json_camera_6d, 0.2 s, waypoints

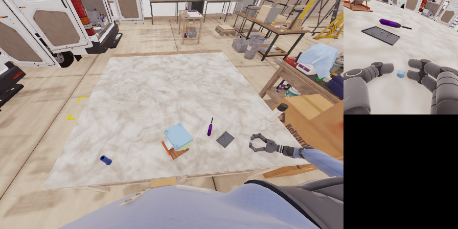R 688 230 1004, -70 -16 69, 52 -78 34, 30, tips 0 -27 158, 15 25 160, -15 26 160. Base. Head -4 51. Camera 958, -1 -62 -78
{"arm": {"position": [0.688, 0.230, 1.004], "rotation": [-0.485, -0.604, -0.632, 0.523, -0.780, 0.344], "gripper": 0.030, "thumb": [0.000, -0.027, 0.158], "index": [0.015, 0.025, 0.160], "middle": [-0.015, 0.026, 0.160]}, "base": [0.000, 0.000, 0.000], "head": [-0.066, 0.896]}

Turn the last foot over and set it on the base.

{"arm": {"position": [0.687, 0.230, 1.005], "rotation": [-0.642, -0.598, -0.480, 0.468, -0.802, 0.372], "gripper": 0.030, "thumb": [0.000, -0.026, 0.158], "index": [0.015, 0.025, 0.160], "middle": [-0.015, 0.026, 0.160]}, "base": [0.000, 0.000, 0.000], "head": [-0.065, 0.896]}
